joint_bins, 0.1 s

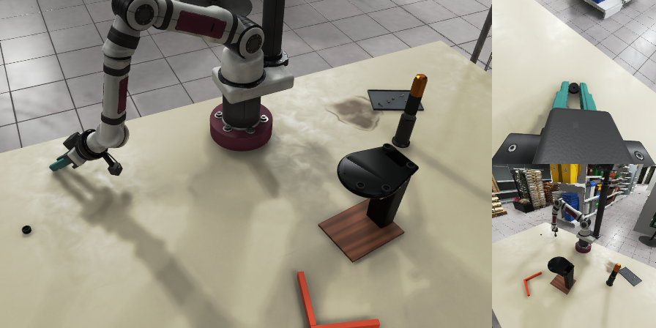R joints 77 55 111 -122 52 149, -52 -478 15, -55 -53 -64, -69 72 0, 18. Camera 937 -445 871, -65 32 -69, 42 91 2

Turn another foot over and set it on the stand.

128 126 129 130 127 126 44
